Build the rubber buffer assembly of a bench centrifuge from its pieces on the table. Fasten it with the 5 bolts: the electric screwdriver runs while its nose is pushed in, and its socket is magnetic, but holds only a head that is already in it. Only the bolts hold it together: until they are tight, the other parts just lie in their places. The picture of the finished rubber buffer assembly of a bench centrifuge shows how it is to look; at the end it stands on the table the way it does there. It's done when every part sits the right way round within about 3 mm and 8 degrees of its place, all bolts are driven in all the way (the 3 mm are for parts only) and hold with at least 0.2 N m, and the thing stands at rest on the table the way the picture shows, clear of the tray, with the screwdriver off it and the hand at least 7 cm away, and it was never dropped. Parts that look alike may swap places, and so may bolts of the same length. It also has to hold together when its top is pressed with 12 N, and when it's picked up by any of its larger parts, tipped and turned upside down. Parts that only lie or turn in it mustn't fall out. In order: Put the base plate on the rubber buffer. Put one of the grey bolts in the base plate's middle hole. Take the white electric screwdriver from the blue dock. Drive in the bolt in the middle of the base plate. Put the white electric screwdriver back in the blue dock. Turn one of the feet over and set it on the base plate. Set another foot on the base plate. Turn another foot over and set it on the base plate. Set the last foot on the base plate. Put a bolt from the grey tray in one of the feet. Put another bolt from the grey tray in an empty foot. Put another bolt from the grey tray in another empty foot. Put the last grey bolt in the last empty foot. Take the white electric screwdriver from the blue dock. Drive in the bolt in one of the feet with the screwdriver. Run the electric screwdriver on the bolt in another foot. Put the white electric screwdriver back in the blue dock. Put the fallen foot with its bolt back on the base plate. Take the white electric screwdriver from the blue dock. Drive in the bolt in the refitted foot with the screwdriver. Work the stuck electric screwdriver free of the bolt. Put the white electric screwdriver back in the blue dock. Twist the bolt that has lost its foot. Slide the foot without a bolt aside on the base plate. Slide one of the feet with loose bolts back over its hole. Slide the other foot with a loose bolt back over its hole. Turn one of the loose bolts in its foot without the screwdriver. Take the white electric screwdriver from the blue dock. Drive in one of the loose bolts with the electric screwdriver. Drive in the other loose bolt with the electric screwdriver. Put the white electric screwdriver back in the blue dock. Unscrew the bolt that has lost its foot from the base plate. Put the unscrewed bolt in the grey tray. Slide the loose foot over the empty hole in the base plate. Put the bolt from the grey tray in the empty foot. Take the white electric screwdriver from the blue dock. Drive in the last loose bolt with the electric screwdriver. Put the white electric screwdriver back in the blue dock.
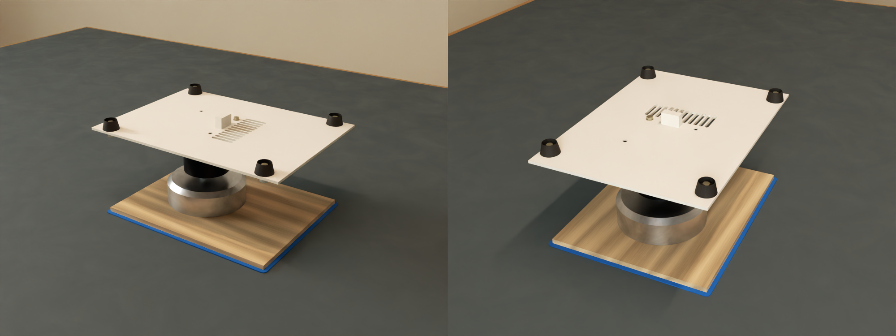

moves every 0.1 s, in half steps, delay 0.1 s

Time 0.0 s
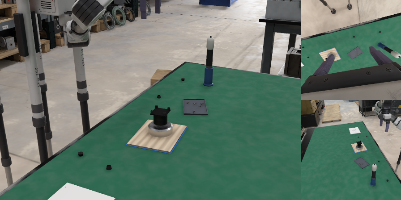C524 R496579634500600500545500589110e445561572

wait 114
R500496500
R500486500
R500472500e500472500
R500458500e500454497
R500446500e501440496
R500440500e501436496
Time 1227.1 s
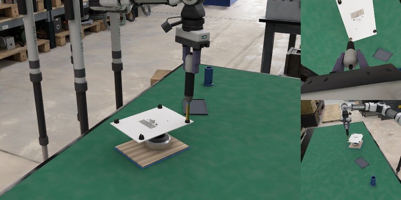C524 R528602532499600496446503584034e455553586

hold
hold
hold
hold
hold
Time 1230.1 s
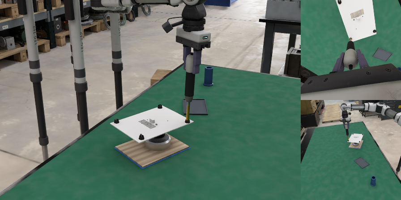C524 R528602531499600498446501584034e456553586

hold
hold
hold
hold
hold
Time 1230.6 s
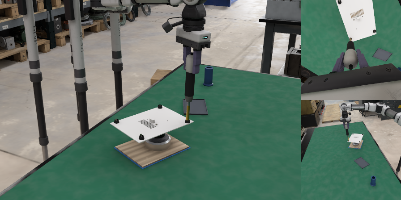C524 R528602531499600498446501584034e456553586

hold
hold
hold
hold
hold
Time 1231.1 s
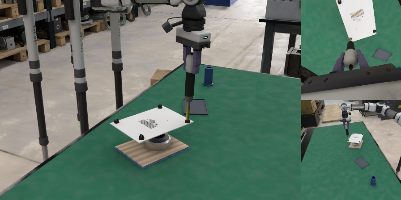C524 R528602531499600498446501584034e456553586

hold
hold
hold
hold
hold
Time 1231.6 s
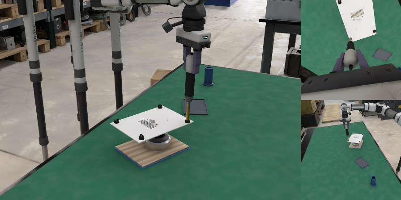C524 R528602531499600498446501584034e456553586

hold
hold
hold
hold
hold
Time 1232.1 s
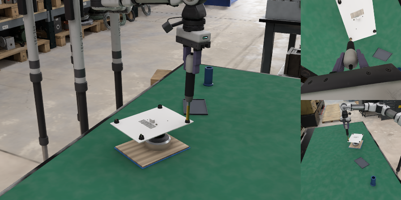C524 R528602531499600498446501584034e456553586

hold
hold
hold
hold
hold
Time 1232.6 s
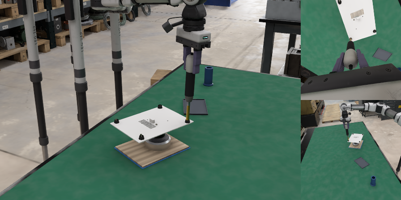C524 R528602531499600498446501584034e456553586

hold
hold
hold
hold
hold
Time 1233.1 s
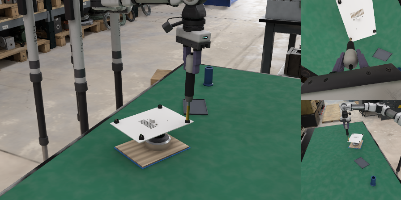C524 R528602531499600498446501584034e456553586

hold
hold
hold
hold
hold
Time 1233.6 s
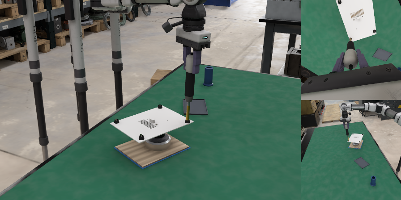C524 R528602531499600498446501584034e456553586

hold
hold
hold
hold
hold
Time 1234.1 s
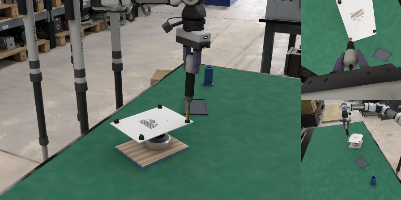C524 R528602531499600498446501584034e456553586

hold
hold
hold
hold
hold
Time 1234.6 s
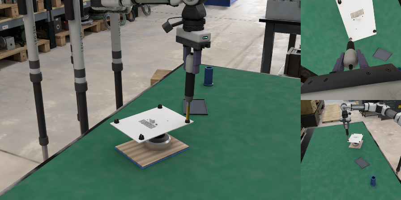C524 R528602531499600498446501584034e456553586

hold
hold
hold
hold
hold
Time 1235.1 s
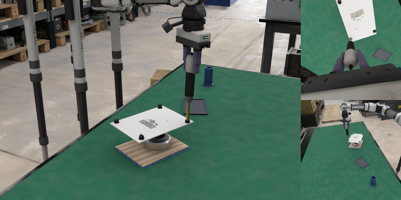C524 R528602531499600498446501584034e456553586

hold
hold
hold
hold
hold
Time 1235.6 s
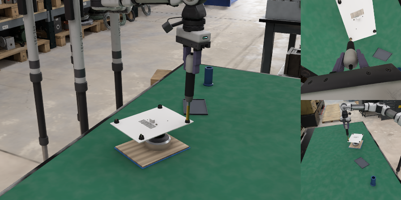C524 R528602531499600498446501584034e456553586

hold
hold
hold
hold
hold
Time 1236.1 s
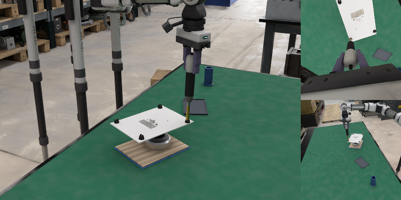C524 R528602531499600498446501584034e456553586

hold
hold
hold
hold
hold
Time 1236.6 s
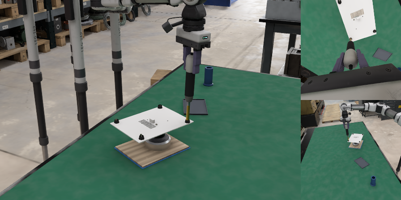C524 R528602531499600498446501584034e456553586

hold
hold
hold
hold
hold
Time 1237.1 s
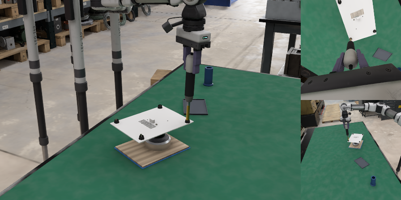C524 R528602531499600498446501584034e456553586

hold
hold
R502492501
R500494500
R498496499
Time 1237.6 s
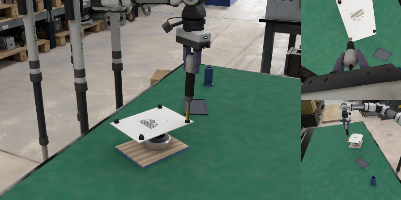C524 R528602531499600498446501584034e457553586

R495498496501500496500
R493498492
R492500491502500497500
R493500492502500497500
hold
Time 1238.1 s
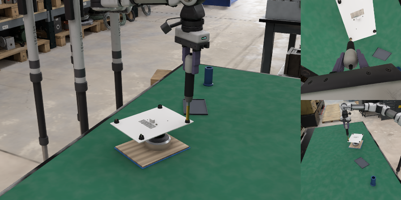C524 R527602530500600500445500584034e456553585

R494506495
R494514495
R494520495
R496522495
hold
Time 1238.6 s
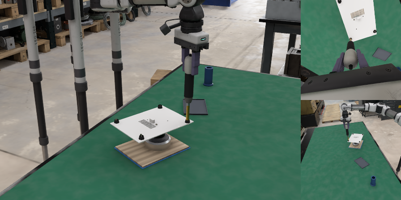C524 R527603530501600500444501583034e456554585

hold
R495512494
R495502494
R495494496
R495494496
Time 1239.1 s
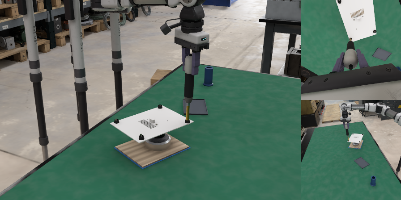C524 R527602530500600500445500584034e457553585

hold
hold
R495502496
R494512495
R494520495
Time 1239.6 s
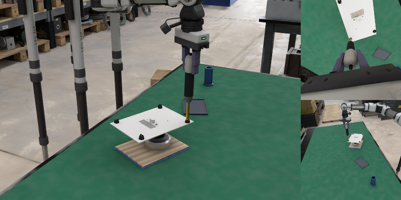C524 R527602530500600500445500584034e456553585

R495522494
R495518494
hold
R494512495
R494502495
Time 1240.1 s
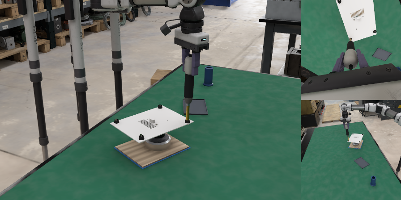C524 R527603530500600500445500584034e456554585

R494496495
R494496495
hold
hold
R495506496
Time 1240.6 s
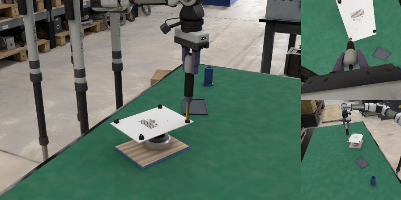C524 R527602530501600500445500584034e456553585

R495514496
R494520498e490520497
R492522497
hold
R494518495
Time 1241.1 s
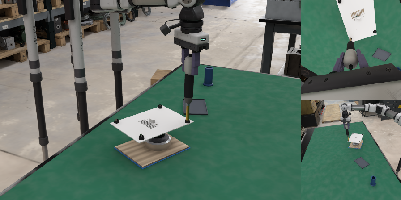C524 R527603531501600500445501583034e456555585

R494512495
R494504495
R494496495
R494496495
R495500494
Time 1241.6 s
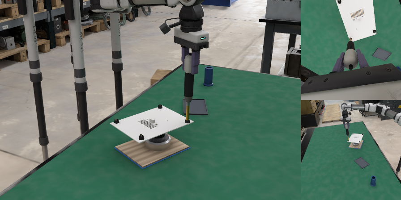C524 R527602530501600500445501584034e456555585

hold
R494504495
R494516495
R494522495
R494522495
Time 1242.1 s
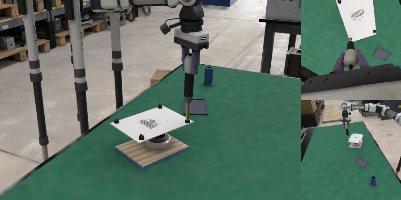C524 R527603530501600500445501583034e456555585

R494518495
hold
R495514494
R495504494
R495498494
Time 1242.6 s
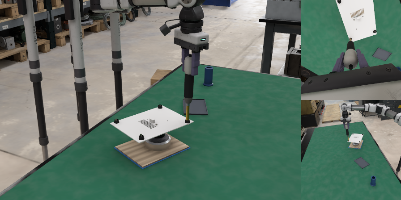C524 R527602530501600500445500584034e456555585

R495498494
R495502494
hold
R494506495
R494514495
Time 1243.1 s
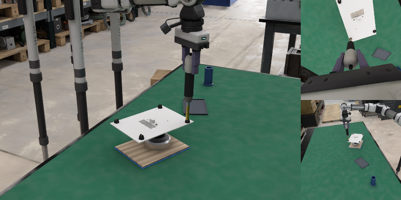C524 R527602530501600500445500584034e457554585

R495520494
R495520494
R495516494
hold
R495510494
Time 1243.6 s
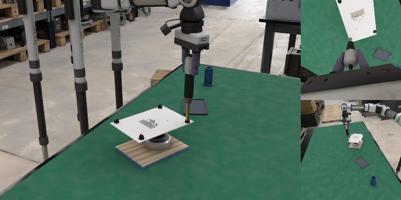C524 R527603530501600500445500584034e457555585

R495500494
R495494494
R494496495
hold
hold
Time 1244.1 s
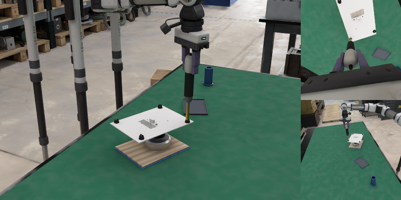C524 R527602530501600500445500584034e456554585

R497498498
R500498500497500500500
R503500502
R503500502496500502500
R505500504
